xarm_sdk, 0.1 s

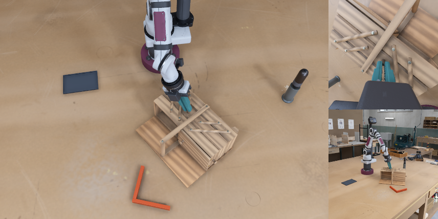R 350 56 145, 13 31 -94, -43 -84 -34, 5. Camera 879 -82 1090, -49 5 -87, 13 99 -1
arm.set_servo_cartesian([349.7, 55.9, 145.1, -160.2, 1.3, -26.6])
arm.set_gripper_position(55)

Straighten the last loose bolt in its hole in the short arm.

arm.set_servo_cartesian([350.7, 56.9, 142.1, -160.2, 1.2, -26.6])
arm.set_gripper_position(0)
